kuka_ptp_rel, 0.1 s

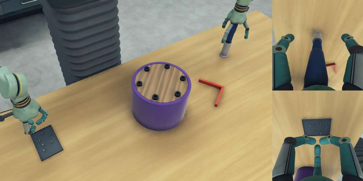R joints 76 60 -102 92 -120 79 41, 470 -403 138, -1 0 -100, -87 50 0, 12, tips 0 -14 133, 13 7 133, -13 7 132. L joints 63 63 -77 40 -115 88 -5, 445 670 151, -1 0 -100, 71 71 -1, 139, tips 0 78 147, 67 -38 147, -67 -39 147. Torso joints 481. Base. Camera 1130 -341 973, -56 34 -76, 51 86 0

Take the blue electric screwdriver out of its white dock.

R: GRIP(12.3)
L: PTP_REL {A1 -0.08, A2 -0.18, A3 0.03, A4 -0.49, A5 0.12, A6 -0.10, A7 -0.30}
L: GRIP(138.7)
